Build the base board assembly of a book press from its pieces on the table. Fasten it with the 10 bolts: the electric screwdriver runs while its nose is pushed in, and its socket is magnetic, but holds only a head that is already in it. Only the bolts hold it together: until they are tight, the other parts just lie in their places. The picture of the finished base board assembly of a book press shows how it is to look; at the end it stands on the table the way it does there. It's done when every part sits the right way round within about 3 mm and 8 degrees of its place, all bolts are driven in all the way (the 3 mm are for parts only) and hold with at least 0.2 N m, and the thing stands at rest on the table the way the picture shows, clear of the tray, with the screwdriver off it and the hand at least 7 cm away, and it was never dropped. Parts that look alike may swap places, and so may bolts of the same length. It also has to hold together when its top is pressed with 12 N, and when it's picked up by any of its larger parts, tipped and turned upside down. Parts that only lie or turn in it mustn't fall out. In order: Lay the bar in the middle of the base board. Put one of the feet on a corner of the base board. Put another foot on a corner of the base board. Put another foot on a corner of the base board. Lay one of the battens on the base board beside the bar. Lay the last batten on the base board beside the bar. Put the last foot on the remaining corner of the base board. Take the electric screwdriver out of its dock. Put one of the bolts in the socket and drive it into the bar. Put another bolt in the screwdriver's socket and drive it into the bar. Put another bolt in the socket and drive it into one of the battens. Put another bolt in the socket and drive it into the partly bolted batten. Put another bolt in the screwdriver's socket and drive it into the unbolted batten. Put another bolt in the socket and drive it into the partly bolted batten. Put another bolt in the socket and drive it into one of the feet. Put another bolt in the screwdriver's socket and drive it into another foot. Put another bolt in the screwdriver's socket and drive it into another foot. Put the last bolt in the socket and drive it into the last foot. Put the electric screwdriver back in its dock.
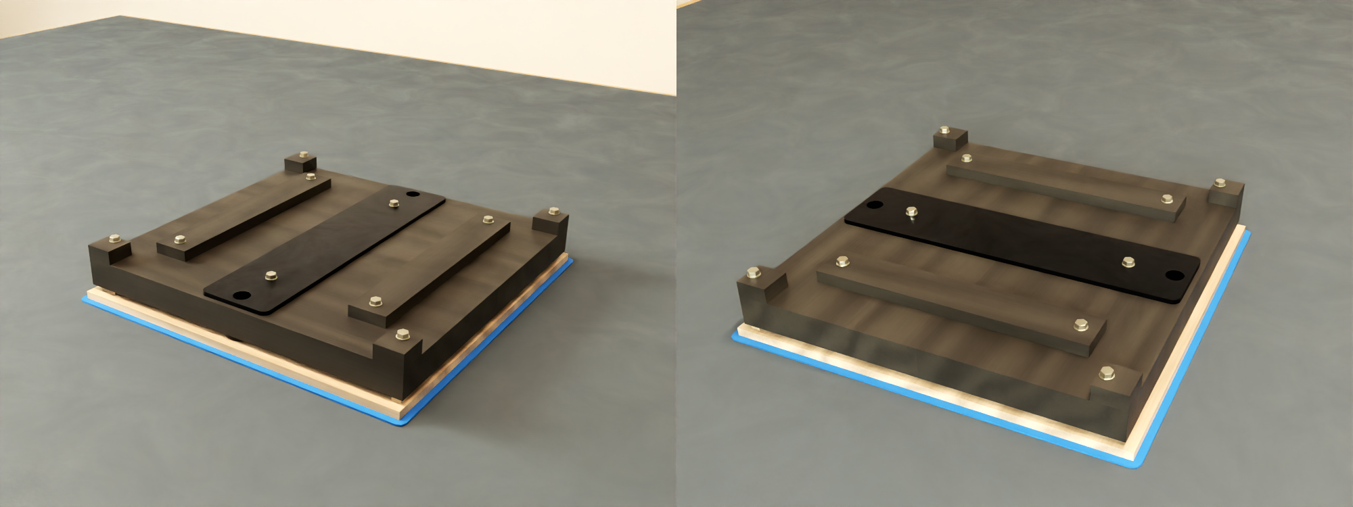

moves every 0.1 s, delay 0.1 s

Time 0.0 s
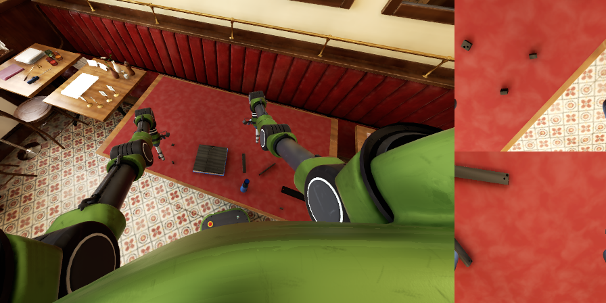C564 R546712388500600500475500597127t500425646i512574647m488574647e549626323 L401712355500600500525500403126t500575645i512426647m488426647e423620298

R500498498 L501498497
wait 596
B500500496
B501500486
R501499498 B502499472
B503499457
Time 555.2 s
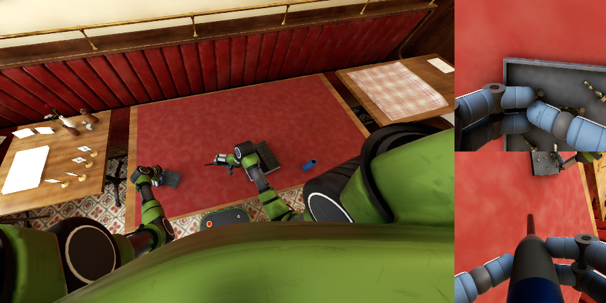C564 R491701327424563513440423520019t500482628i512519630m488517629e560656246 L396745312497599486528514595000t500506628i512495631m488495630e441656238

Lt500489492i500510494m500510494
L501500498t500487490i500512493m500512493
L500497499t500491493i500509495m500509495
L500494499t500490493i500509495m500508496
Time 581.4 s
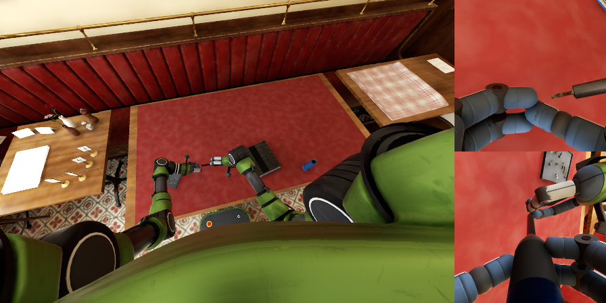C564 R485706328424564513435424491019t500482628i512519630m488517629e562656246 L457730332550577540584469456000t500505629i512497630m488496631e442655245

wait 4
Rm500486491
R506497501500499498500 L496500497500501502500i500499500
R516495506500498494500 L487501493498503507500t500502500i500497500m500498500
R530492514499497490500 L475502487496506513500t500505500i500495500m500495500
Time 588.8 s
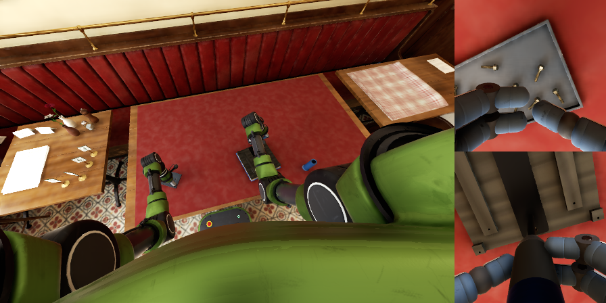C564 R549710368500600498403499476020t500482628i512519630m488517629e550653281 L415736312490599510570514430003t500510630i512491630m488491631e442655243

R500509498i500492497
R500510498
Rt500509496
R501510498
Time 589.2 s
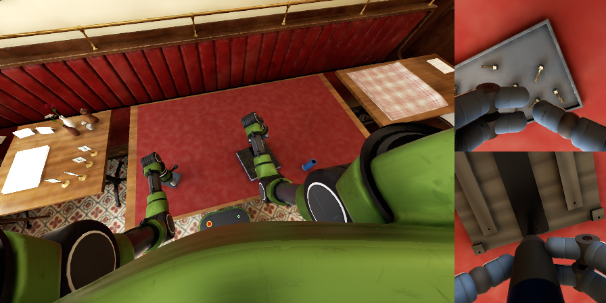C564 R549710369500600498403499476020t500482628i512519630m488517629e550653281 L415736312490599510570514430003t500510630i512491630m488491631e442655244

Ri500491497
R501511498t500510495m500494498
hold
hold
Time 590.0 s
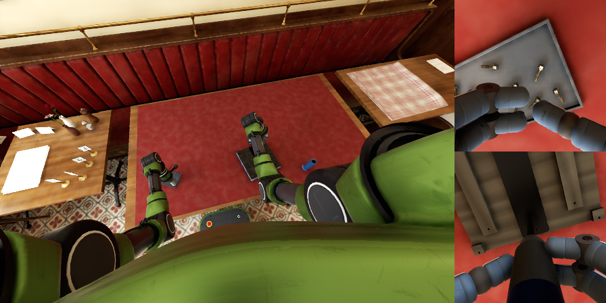C564 R549710369500600498403500476020t500482627i512519630m488517629e550653282 L415736312490599510570514430003t500510630i512491630m488491631e442655244

hold
Rt500518488
hold
hold
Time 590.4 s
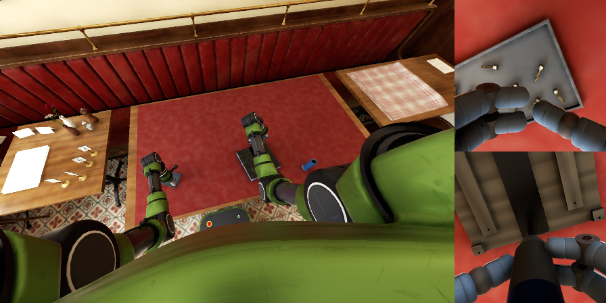C564 R549710369500600498403499476019t500482627i512519630m488516629e550653282 L415736312490599510570514430003t500510630i512491630m488491631e442655244

hold
hold
hold
hold
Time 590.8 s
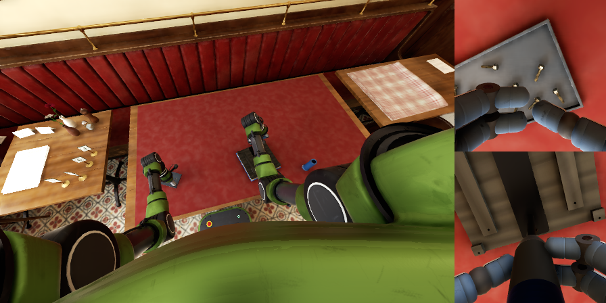C564 R549710369500600498403499476019t500482627i512519630m488516629e550653282 L415736312490599510570514430003t500510630i512491630m488491631e442655244

R501510497
hold
R501511498
hold
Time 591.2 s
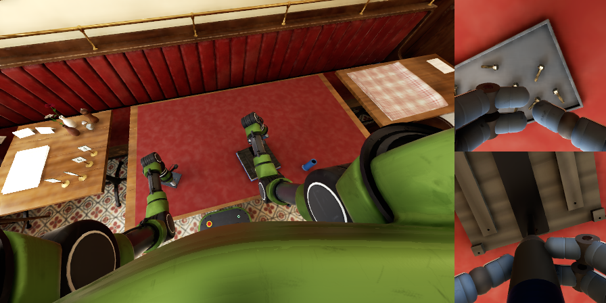C564 R549711369500600498403499476019t500482627i512519630m488516629e550653282 L415736312490599510570514430003t500510630i512491630m488491631e442655244

R501510498
hold
hold
R501511498
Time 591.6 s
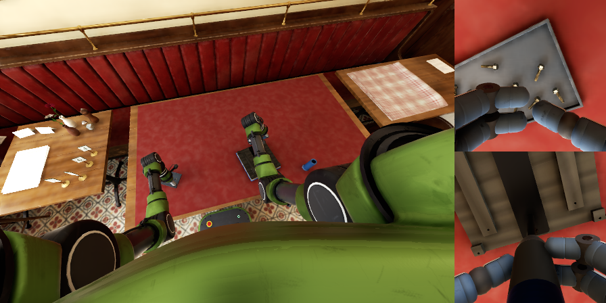C564 R549711369500600498403499476019t500482627i512519630m488516629e550653282 L415736312490599510570514430003t500510630i512491630m488491631e442655244

hold
hold
hold
hold
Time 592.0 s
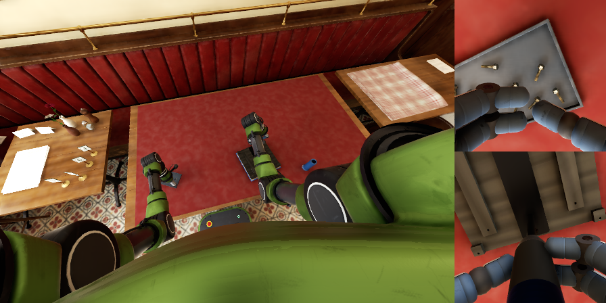C564 R549711369500600498403499476019t500482627i512519630m488516629e550653282 L415736312490599510570514430003t500510630i512491630m488491631e442655244

hold
hold
hold
hold
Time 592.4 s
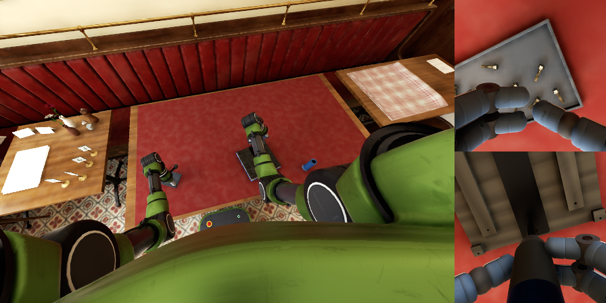C564 R549711369500600498403499476019t500482627i512519630m488516629e550653282 L415736312490599510570514430003t500510630i512491630m488491631e442655244

hold
R501510497
R501511497
hold
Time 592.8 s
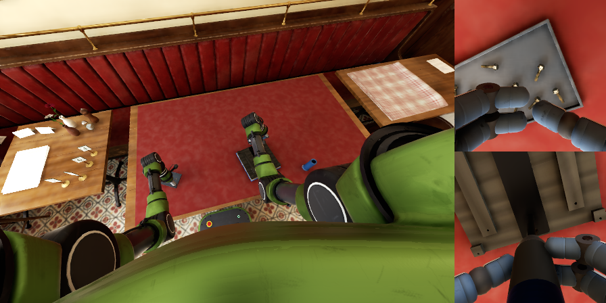C564 R549711369500600498403499476019t500482627i512519630m488516629e550653282 L415736312490599510570514430003t500510630i512491630m488491631e442655244

hold
hold
hold
hold
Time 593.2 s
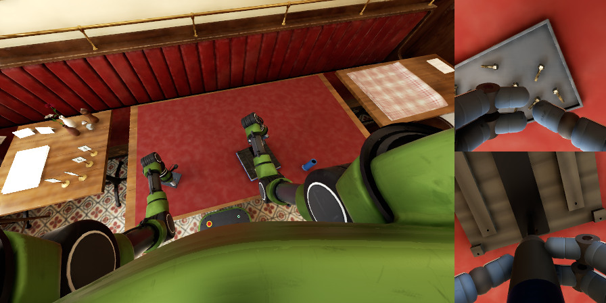C564 R549711369500600498403499476019t500482627i512519630m488516629e550653282 L415736312490599510570514430003t500510630i512491630m488491631e442655244

hold
hold
hold
R501511498
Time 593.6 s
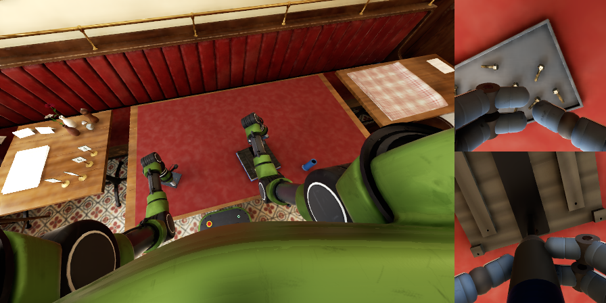C564 R549711369500600498403499476019t500482627i512519630m488516629e550653282 L415736312490599510570514430003t500510630i512491630m488491631e442655244

hold
hold
hold
hold
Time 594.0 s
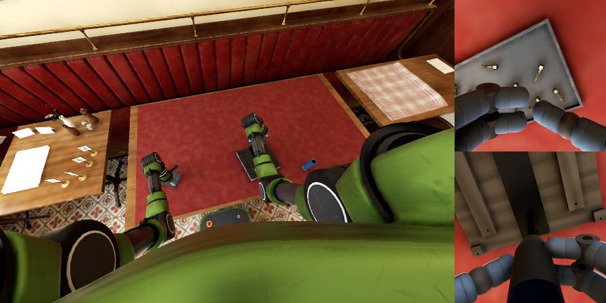C564 R549711369500600498403499475019t500482627i512520630m488516629e550653282 L415736313490599510570514430003t500510630i512491630m488491631e442655244

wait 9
L501500500500501500500
L502506502499505502500
L503512503497510504500
L504517505497513505500
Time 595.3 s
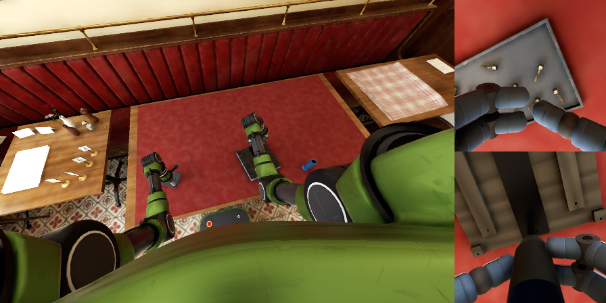C564 R549711369500600498403499476019t500482627i512520630m488516629e550653282 L415737313490599510568514428003t500510630i512491630m488491631e442655244

L504518505497513505500
L503516504498510503500
L503514502
L502511501
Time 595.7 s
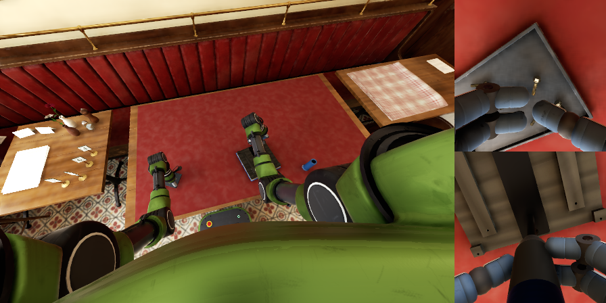C564 R549711369500600498403499476019t500482627i512520630m488516629e550653282 L415742314487599508558515420003t500510630i512491630m488491631e442654248

L501508500
L501506500
L501505500t500496500i500503500m500504500
Lt500495500i500505500m500505500
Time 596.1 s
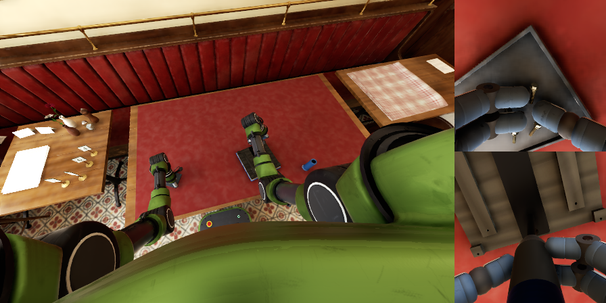C564 R549711369500600498403499476019t500482627i512520630m488516629e550653282 L416745314487599508557515419001t500509629i512491630m488491631e441654249

Lm500505500
Lt500498499i500503499m500503499
Lt500493495i500506496m500507496
Lt500488491i500511494m500511493
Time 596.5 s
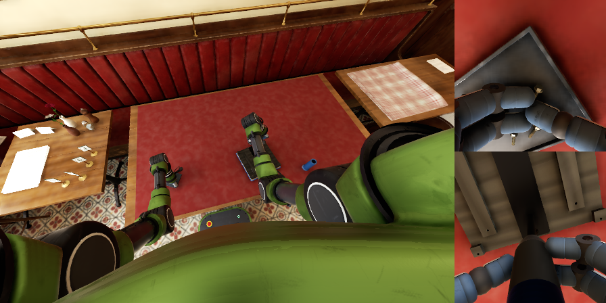C564 R549711369500600498403499476019t500482627i512520630m488516629e550653282 L416745314487599508557515419000t500505628i512495630m488495631e441654250

Lt500486490i500512493m500512492
L500498500t500489492i500509495m500510494
L500496500t500491494i500508496m500507496
L500492500t500492495i500507496m500506496
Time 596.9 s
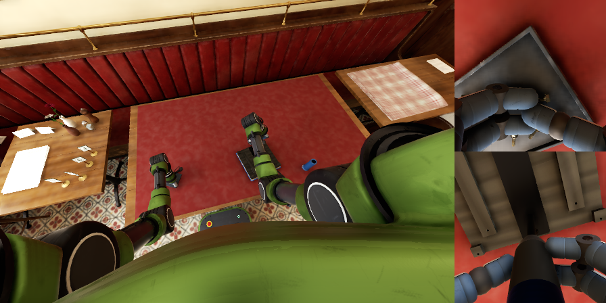C564 R549711369500600498403499476019t500482627i512520630m488516629e550653282 L416745314487599508557515419000t500503627i512497629m488499629e441654249

L501488500i500506497m500506497
L501483500t500493496m500505497
L501481501t500494496i500505497m500504497
L501484501t500495498i500504498m500503498
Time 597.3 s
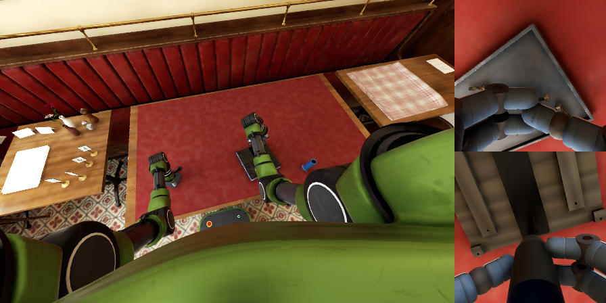C564 R549711369500600498403499476019t500482627i512520630m488516629e550653282 L416742314487599508557515419000t500503627i512497629m488498630e442654248

hold
Lt500495497m500504497
Lt500498499i500503499m500503499
L501499500i500502499m500502499
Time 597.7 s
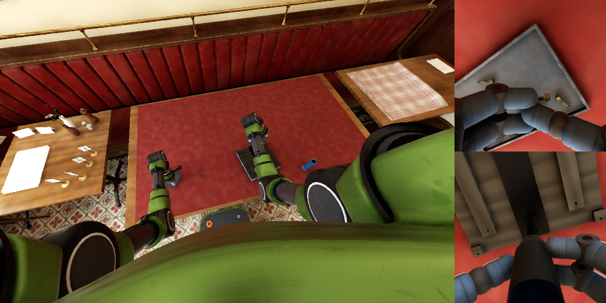C564 R549711369500600498403499476019t500482627i512520630m488516629e550653282 L416738314487599508557515419000t500502628i512497630m488497630e442655247

hold
Lt500499500m500502499
hold
hold
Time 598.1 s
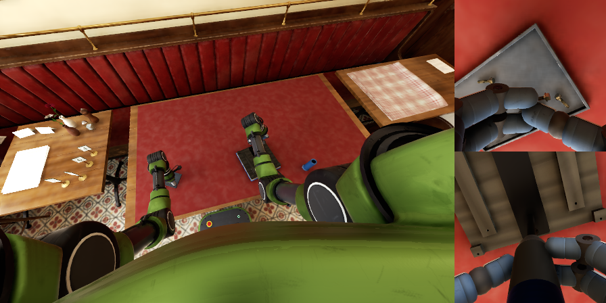C564 R549711369500600498403499476019t500482627i512520630m488516629e550653282 L416738314487599508557515419000t500503628i512497630m488497631e442655247

Lt500501500i500501499m500501499
hold
Lt500499499m500502498
Lt500495497i500504497m500504497
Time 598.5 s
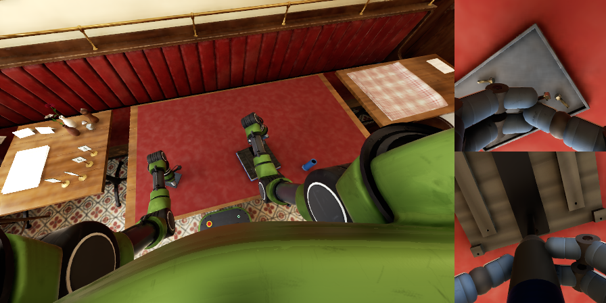C564 R549711369500600498403499476019t500482627i512520630m488516629e550653282 L416738314487599508557515419000t500504628i512497630m488496631e442655247

Li500505497m500505497
hold
Li500504498m500504498
Lt500497498m500503498
Li500503498
hold
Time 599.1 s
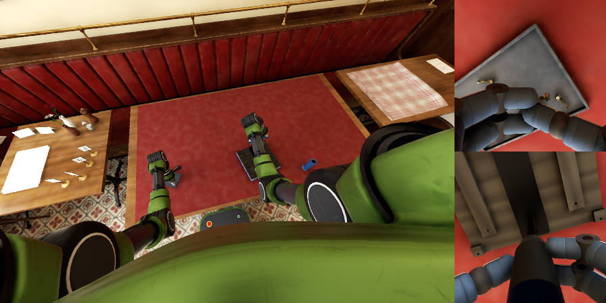C564 R549711369500600498403499476019t500482627i512520630m488516629e550653282 L416738314487599508557515419000t500503628i512497630m488497630e442655247

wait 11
R501510497 L502499501
R501507497 L508495503501497496500
R501503497 L517490506502494491500
R501499497 L530487511504489483500
R500495498 L541487515506486477500
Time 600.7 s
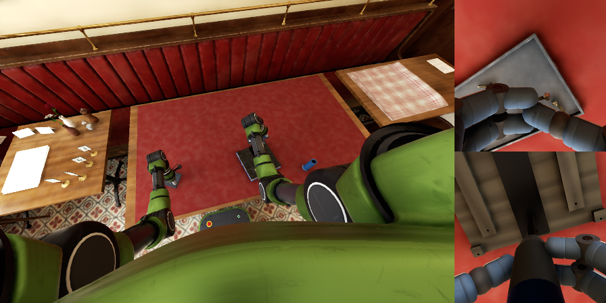C564 R549711369500600498403499476019t500482627i512519630m488516629e550653281 L418737315491599509560513421000t500503628i512497630m488497630e442655246

R500490498t500518489 L549489518508483472500
R499487497500500501500 L553491519509482470500
R495481494500501503500 L555492520509481468500
R487477489500503507500 L556492519510481468500
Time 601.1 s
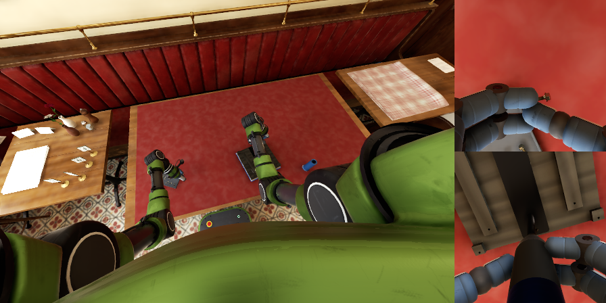C564 R548708367499600498403498476019t500482627i512520630m488516629e550653279 L435733321520596519576498435000t500503628i512497630m488497630e442655244

R474480479500507512500t500517489i500484492 L556493519510481468500
R462486471499510517500m500488494 L554493518509481469500
R453492465499512521500t500516490i500485493 L546494515508484473500
R449495462499513524500m500489494 L536496512506487479500t500496498
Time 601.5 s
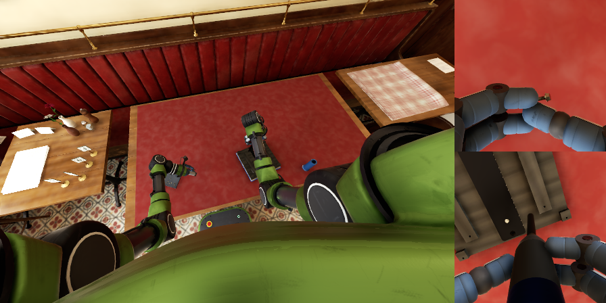C564 R540703362487599499402487483019t500482627i512520630m488516629e550654276 L451731327541585533583480448000t500503628i512497630m488497630e442655243

R446497460499514525500 L523497507504491487500
R445498459499514525500 L512499504502495493500
R445498459498514525500 Lt500498498
R445498460498513525500 Lt500498499
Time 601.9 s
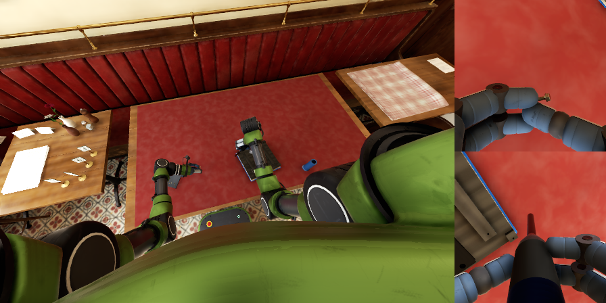C564 R523702350462593502407462497019t500482627i512520630m488516629e552656267 L458730330549577540584470455000t500503628i512497630m488497630e443655242

R446499460498513525500 L500499499501500499500m500503498
R446499460499513525500 L500499499t500496498i500503498m500504498
R447500460499514525500
R448500461499513524500 Lt500497498m500503498
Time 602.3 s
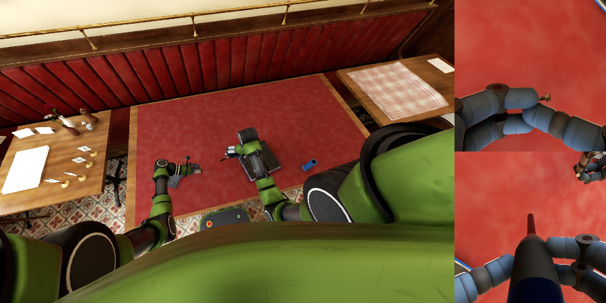C564 R506702338441580507420440509019t500482627i512520630m488516629e555656257 L458730330550576541584469455000t500503628i512497630m488497630e443655242

R455500466499512521500 Lt500498499i500502499m500502498
R464500473499509517500
R477499482499506511500 Lm500503498
Lt500497498i500503498
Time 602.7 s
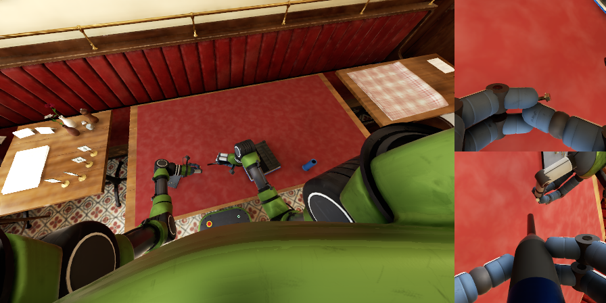C564 R492702328427566514436425519019t500482627i512519630m488516629e560656247 L458730330550576541584469455000t500503628i512497630m488497630e443655243

hold
hold
R500499499500500501500
hold
